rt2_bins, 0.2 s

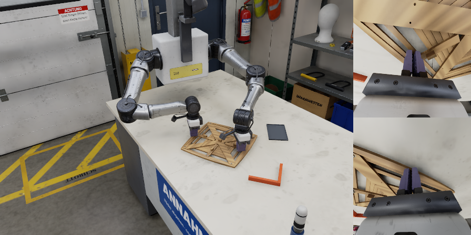R 434 -100 26, 0 1 -100, -98 21 0, 5. L 648 61 26, 0 0 -100, -98 21 0, 5. Base. Camera 1651 -568 896, -82 26 -51, 33 94 -6

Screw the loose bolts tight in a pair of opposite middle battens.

0 128 128 128 128 128 128 228 129 128 128 128 128 127 199 128 128 128
